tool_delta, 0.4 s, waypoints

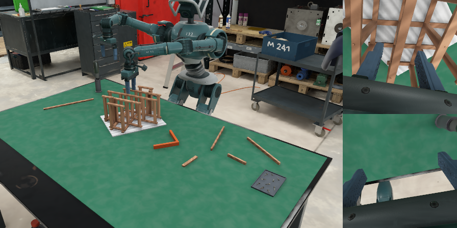R -399 533 1912, -1 100 0, -76 0 65, 110. L -221 625 1563, 0 100 0, -41 0 -91, 49. Base. Camera 821, 0 44 90, 100 -1 0

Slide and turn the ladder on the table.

R500500501500500500500 L503500520500500499487
